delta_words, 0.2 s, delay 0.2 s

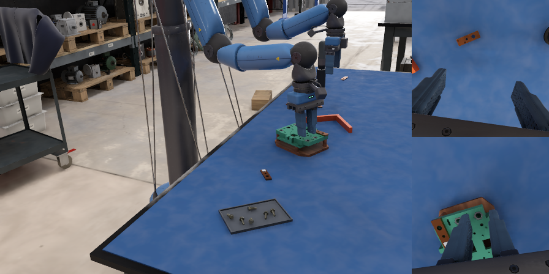R 272 480 1139, 7 100 -6, -89 3 -46, 26. L 467 409 1583, 0 100 0, 49 0 87, 94. Base. Camera 559, -2 39 92, 100 6 0

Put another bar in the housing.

R left 71 down 4 near 68 tipnear 2 cw 10 tipright 1 open 4 L right 0 B500500500
